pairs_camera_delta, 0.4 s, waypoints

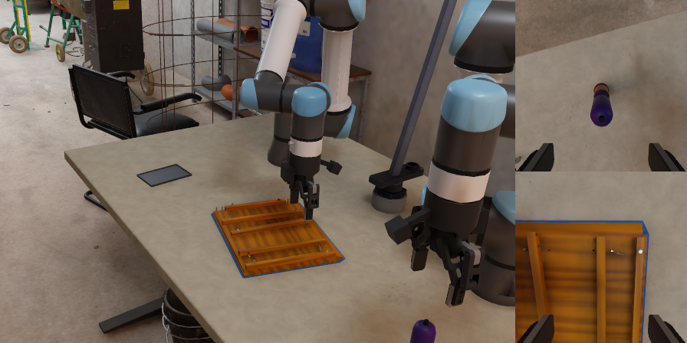R 107 88 1375, -4 90 43, 32 42 -85, 83. L 265 161 828, -4 90 43, -32 -42 85, 83. Camera 1547, 4 -90 -43

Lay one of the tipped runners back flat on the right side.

R: position x=-16 y=+14 z=+0 grip=-26 | L: position x=+0 y=+0 z=+0
